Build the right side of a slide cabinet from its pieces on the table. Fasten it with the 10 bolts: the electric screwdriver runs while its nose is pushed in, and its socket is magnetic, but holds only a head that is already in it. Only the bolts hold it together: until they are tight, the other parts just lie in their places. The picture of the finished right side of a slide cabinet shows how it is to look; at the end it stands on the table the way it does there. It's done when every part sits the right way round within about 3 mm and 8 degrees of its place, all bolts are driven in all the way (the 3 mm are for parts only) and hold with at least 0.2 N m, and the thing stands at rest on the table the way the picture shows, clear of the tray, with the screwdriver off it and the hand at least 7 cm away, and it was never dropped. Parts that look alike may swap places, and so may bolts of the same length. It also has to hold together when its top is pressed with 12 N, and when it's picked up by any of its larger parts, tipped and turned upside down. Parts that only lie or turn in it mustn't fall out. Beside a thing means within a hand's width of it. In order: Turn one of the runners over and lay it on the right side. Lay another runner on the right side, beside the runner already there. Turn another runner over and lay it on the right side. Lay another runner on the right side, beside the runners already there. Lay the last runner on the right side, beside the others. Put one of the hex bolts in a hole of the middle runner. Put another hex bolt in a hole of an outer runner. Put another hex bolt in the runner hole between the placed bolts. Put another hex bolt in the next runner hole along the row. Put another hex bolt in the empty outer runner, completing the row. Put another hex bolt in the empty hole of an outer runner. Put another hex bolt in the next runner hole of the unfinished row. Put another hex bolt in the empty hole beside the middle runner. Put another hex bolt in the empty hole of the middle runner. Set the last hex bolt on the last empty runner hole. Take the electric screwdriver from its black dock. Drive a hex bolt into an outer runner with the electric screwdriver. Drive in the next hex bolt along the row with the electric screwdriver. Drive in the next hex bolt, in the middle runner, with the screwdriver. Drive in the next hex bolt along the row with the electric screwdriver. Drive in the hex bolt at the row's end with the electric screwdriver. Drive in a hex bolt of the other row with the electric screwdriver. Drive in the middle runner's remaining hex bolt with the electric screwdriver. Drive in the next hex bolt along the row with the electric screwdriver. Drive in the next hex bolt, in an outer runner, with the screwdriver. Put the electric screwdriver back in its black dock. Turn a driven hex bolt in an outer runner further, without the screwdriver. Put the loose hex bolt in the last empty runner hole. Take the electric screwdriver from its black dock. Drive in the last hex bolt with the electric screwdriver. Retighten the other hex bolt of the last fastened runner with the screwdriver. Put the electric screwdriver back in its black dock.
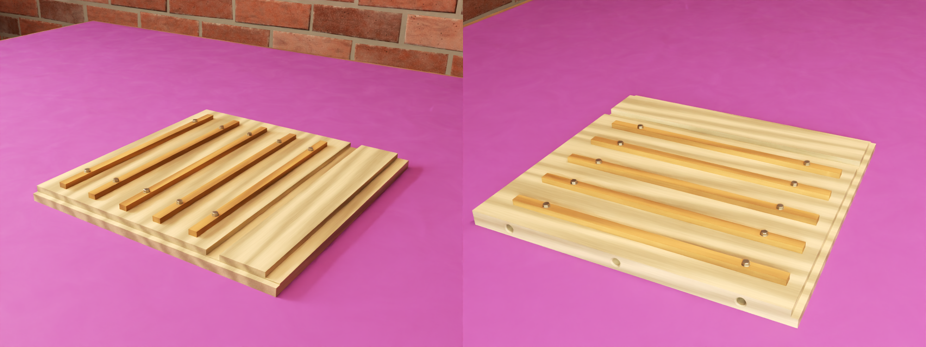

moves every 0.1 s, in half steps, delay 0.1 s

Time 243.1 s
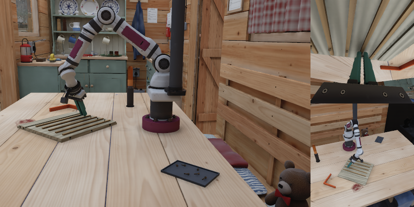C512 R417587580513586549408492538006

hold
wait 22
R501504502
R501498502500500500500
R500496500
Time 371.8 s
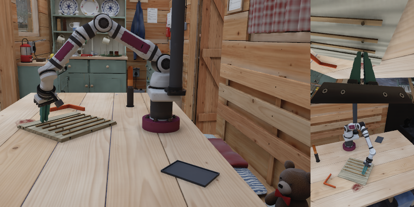C512 R382586547473586544436518425006

hold
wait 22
R500502500
hold
hold
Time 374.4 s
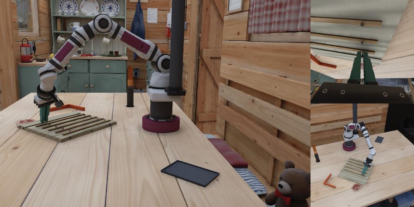C512 R382586547473586543436518425006

R499502498
hold
R500502500
R500502500
R500502500
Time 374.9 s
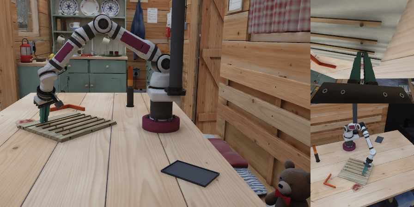C512 R382587547473586543436518425006

R500502500
R500502500
R500504500
R500504500
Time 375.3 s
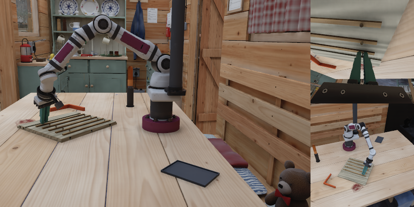C512 R382587547473586543436518425006

R500504500
R500504500
hold
R500502500
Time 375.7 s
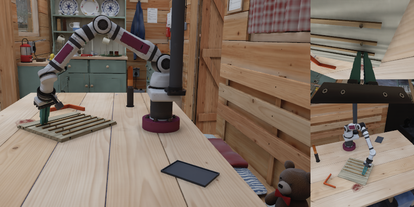C512 R382588547473586544436518425006

hold
hold
hold
hold
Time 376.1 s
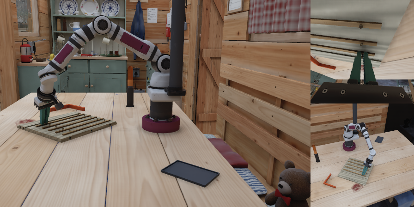C512 R382588547473586543436518425006

hold
hold
hold
hold
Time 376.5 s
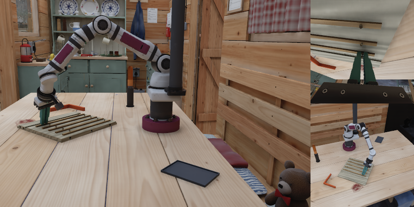C512 R382588547473586543436518425006

hold
hold
hold
hold
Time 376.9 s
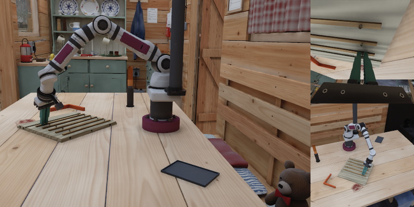C512 R382588547473586543436518425006

hold
hold
hold
hold
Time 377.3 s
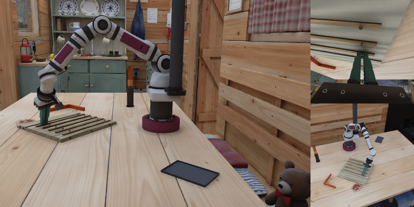C512 R382588547473586543436518425006

hold
hold
hold
hold
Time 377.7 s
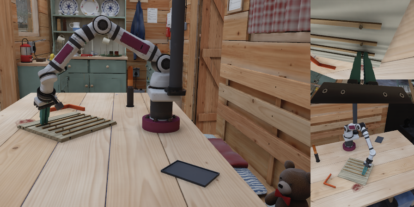C512 R382588547473586543436518425006

hold
hold
hold
hold
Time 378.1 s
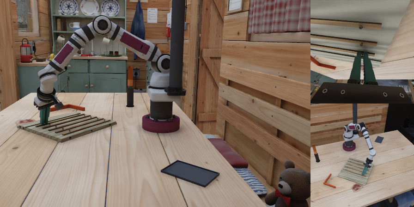C512 R382588547473586543436518425006

hold
hold
hold
hold
hold
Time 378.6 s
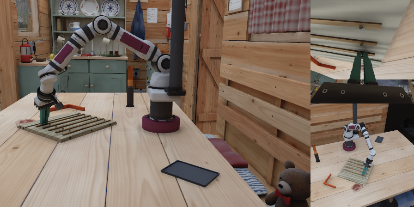C512 R382588547473586543436518425006

hold
hold
hold
hold
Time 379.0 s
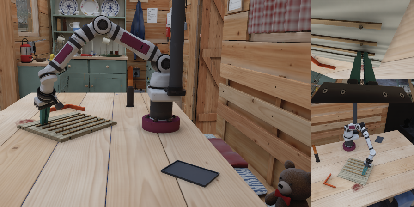C512 R382588547473586543436518425006

hold
hold
hold
hold
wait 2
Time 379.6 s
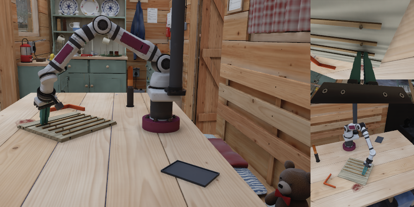C512 R382588547473586543436518425006

hold
hold
hold
hold
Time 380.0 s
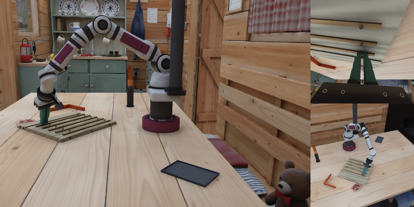C512 R382588547473586543436518425006

hold
hold
hold
hold
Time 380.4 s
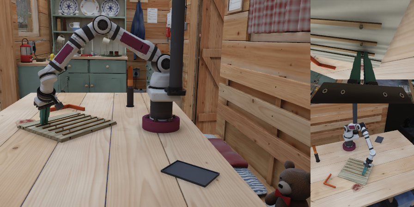C512 R382588547473586543436518425006

hold
hold
hold
hold
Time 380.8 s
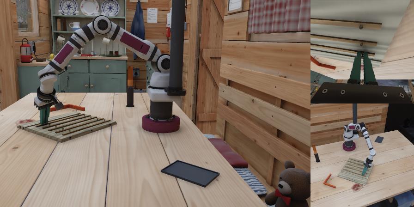C512 R382588547473586543436518425006

hold
hold
hold
hold
hold
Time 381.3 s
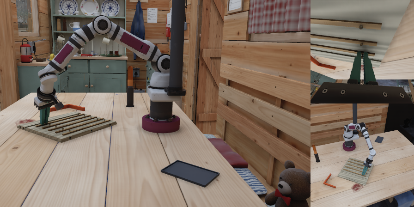C512 R382588547473586543436518425006

hold
hold
hold
hold
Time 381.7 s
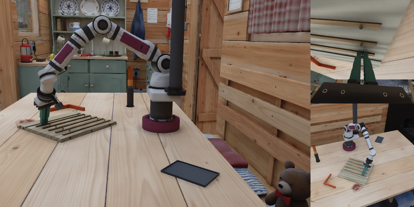C512 R382588547473586543436518425006

hold
hold
hold
hold
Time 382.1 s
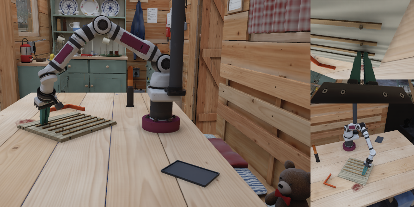C512 R382588547473586543436518425006

hold
hold
hold
hold
hold
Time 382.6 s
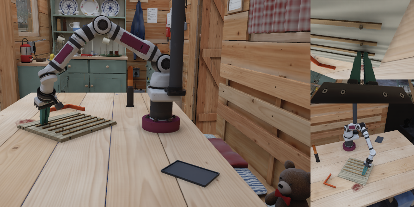C512 R382588547473586543436518425006

hold
hold
hold
hold
hold
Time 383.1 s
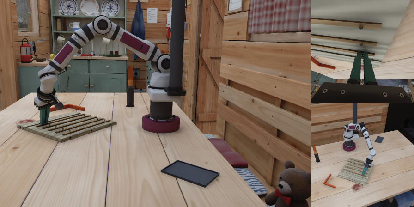C512 R382588547473586543436518425006

hold
hold
hold
hold
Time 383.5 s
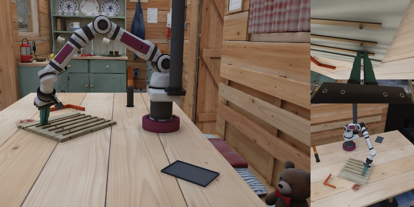C512 R382588547473586543436518425006

hold
hold
hold
hold
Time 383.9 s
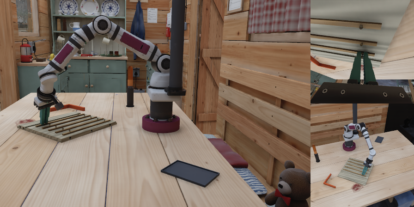C512 R382588547473586543436518425006

hold
hold
hold
hold
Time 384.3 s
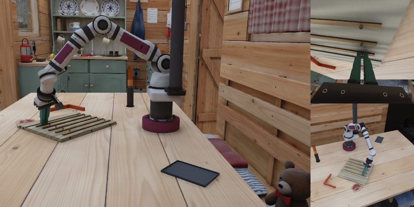C512 R382588547473586543436518425006

hold
hold
hold
hold
hold
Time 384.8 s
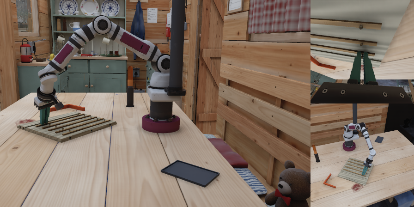C512 R382588547473586543436518425006

hold
hold
hold
hold
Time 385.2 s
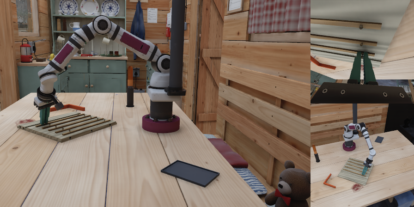C512 R382588547473586543436518425006

hold
hold
hold
hold
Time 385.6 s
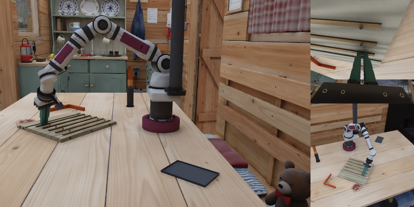C512 R382588547473586543436518425006

hold
hold
hold
hold
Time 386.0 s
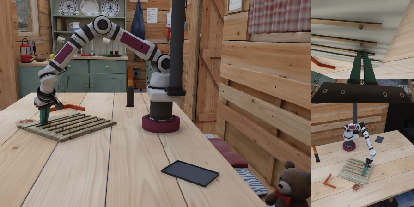C512 R382588547473586543436518425006

R500500500500500500514
R500500500500500500507
hold
hold
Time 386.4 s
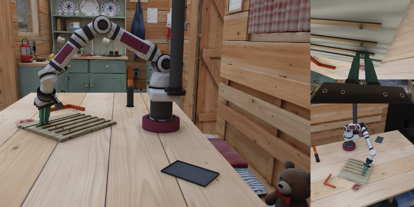C512 R382588547473586544436518425017

hold
hold
R500498500
R501494502
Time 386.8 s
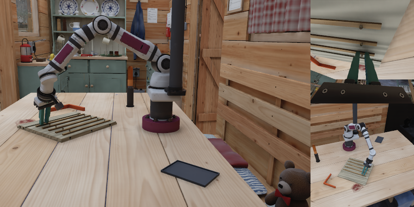C512 R382588547473586543436518425013

R505486506500500500540
R512476517499500498540
R519466531499500494540
R531460548499500492532
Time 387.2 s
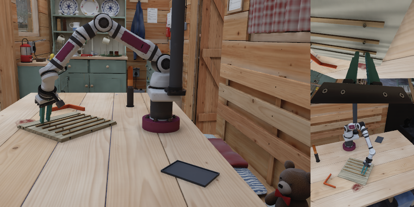C512 R383585548473586543436518425024

R542458562498500490500
R548458572497500488500
R552458575498502486500
R555456576498502486500
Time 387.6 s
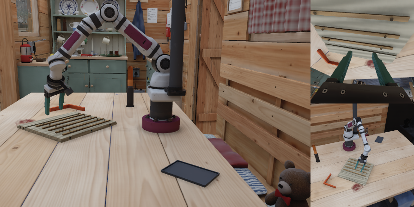C512 R391577560478589541438520424056

R557456577498502486500
R557454577496502486500
R558452575496502486500
R556452575496502486500
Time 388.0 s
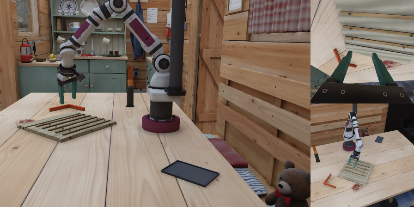C512 R402568576487591538440523423056

R556454574496502486500
R554454574496502486500
R554452574496502486500
R555454576494502487500
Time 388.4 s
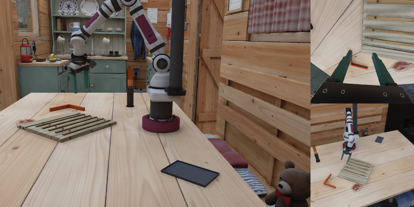C512 R413558591494594534442525423056

R555454578492502488500
R557454577493502490500
R558452575493502490500
R560454574491502491500
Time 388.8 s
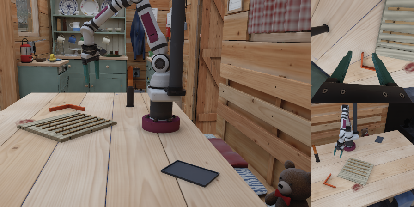C512 R425548607501596528443524421056

R563456577490500492500
R562460579490500493500
R561462580490502493500
R561466580489502496500
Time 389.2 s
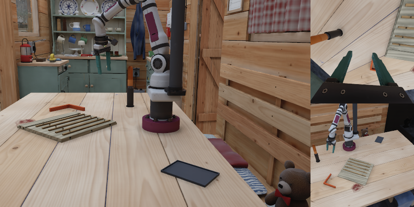C512 R437539622505598520444520419056

R559468581489500496500
R559472581488500499500
R560478583489500501500
R561482585490500502500
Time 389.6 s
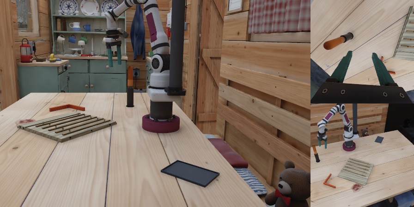C512 R449532638507599511444513418056

R560488583491500504500
R553492577491500504500
R543496566494498505500
R530498546495498504500
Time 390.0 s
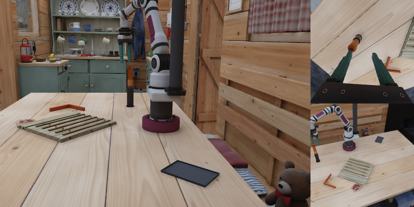C512 R461529655503600502444504417056

R520500528
R508500514500500500500
hold
hold
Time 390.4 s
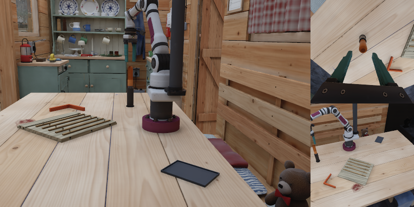C512 R465529662501600500445500417056

hold
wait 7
R500506500
R501512497
R500524496
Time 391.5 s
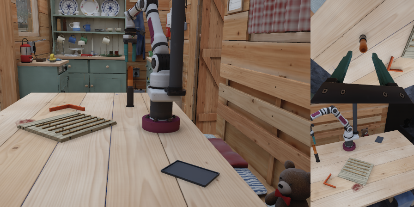C512 R465530662501600500445501417056

R500534496
R500548496
R500558496
R500562496
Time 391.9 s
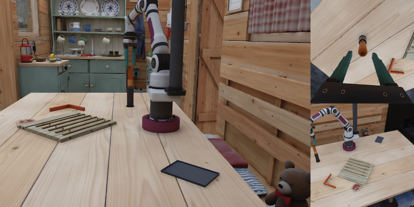C512 R465537661501600500445501417056

R501562497
R501558497
R501554497
R502544499
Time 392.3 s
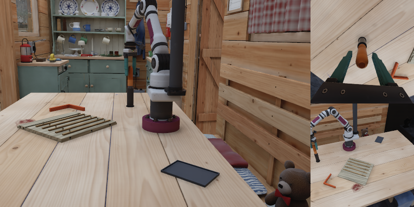C512 R466550660501600500445501417056

R500536500
R498522501
R498512501
hold
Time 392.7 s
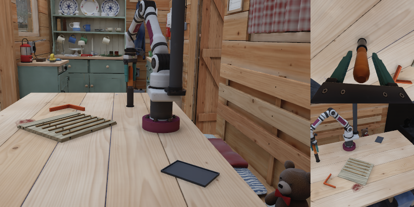C512 R466558660501600500445501417056

hold
R500500500500500500460
R500500500500500500460
R500500500500500500460
